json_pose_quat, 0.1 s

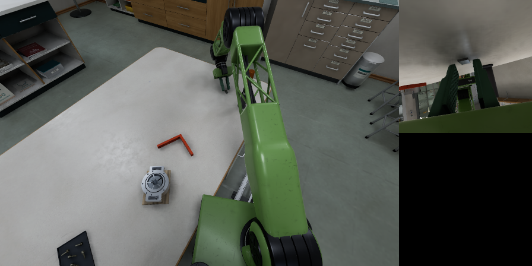R 858 183 11, -71 -34 -62, 44 -90 -1, 26. Base. Head 10 55. Camera 11 207 724, 57 10 -82, 17 -98 0
{"arm": {"position": [0.858, 0.183, 0.011], "rotation": [0.095, 0.875, 0.206, -0.427], "gripper": 0.026}, "base": [0.000, 0.000, 0.000], "head": [0.174, 0.959]}

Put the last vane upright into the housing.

{"arm": {"position": [0.858, 0.183, 0.008], "rotation": [0.095, 0.876, 0.206, -0.426]}}
